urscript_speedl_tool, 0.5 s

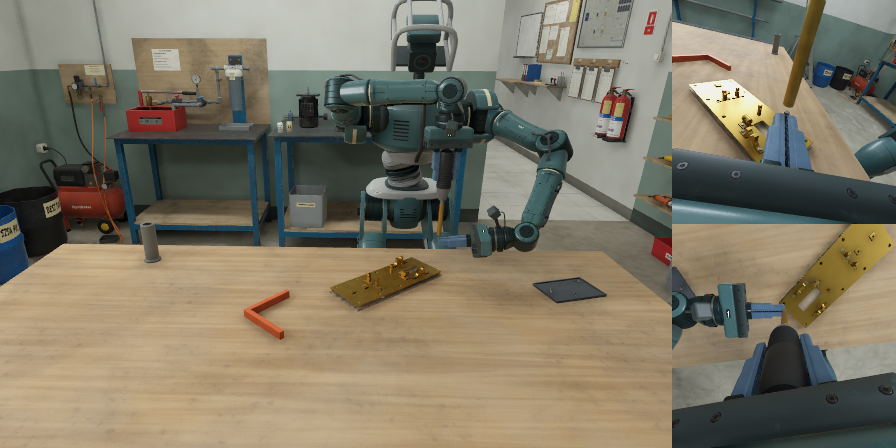R 277 297 1098, 0 100 -1, -100 0 -6, 37. L 288 483 1099, -97 16 20, 20 0 98, 2. Base. Camera 1347, 0 37 93, 100 0 0

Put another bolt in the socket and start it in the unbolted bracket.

speedl(in_tool([0.000, 0.000, 0.000, 0.00, 0.00, 0.00]), a=5) # right
rq_move(192) # right
speedl(in_tool([0.021, -0.003, -0.001, 0.00, 0.00, 0.00]), a=5) # left
rq_move(255) # left
set_base([0.000, 0.000, 0.000])
